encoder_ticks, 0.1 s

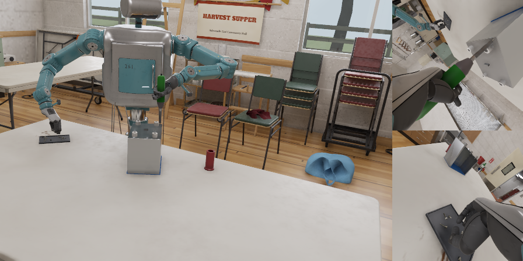R joints -31 54 8 104 86 -36 -53, 310 -398 786, 5 4 -100, 79 61 7, 3, tips 18 34 106, 18 60 107, 7 44 74. L joints 66 57 -74 117 34 -18 -54, 557 132 1076, 97 -16 -19, 19 96 20, 0, tips 18 -62 117, 21 -67 124, 5 -37 119. Torso joints 351. Base. Camera 2086 132 1459, -94 10 -33, 9 99 7
1691,2667,2139,3226,3028,1637,1445,3,18,34,106,18,60,107,7,44,74,2794,2701,1205,3384,2439,1843,1430,0,18,-62,117,21,-67,124,5,-37,119,351,0,0,2048

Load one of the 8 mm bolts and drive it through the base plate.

1691,2667,2139,3226,3029,1637,1444,3,18,34,106,19,60,107,6,44,74,2799,2699,1201,3385,2446,1840,1430,0,21,-77,108,21,-51,119,5,-34,117,351,0,0,2048
